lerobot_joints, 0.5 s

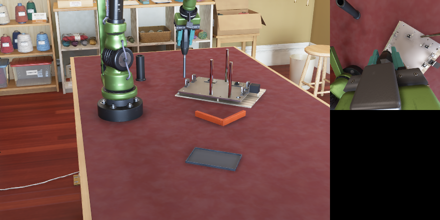R joints -29 -3 -12 118 -135 -72 116, 293 170 220, -1 39 -92, 100 -1 -1, 37. Camera -162 -1522 617, 20 91 -37, 98 -22 -1
{"j1.pos": -28.9, "j2.pos": -2.6, "j3.pos": -12.4, "j4.pos": 117.6, "j5.pos": -135.2, "j6.pos": -71.6, "j7.pos": 115.7, "grip.pos": 39}

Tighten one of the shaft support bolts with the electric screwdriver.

{"j1.pos": -29.3, "j2.pos": -0.1, "j3.pos": -11.9, "j4.pos": 116.0, "j5.pos": -134.9, "j6.pos": -70.3, "j7.pos": 115.5, "grip.pos": 22}
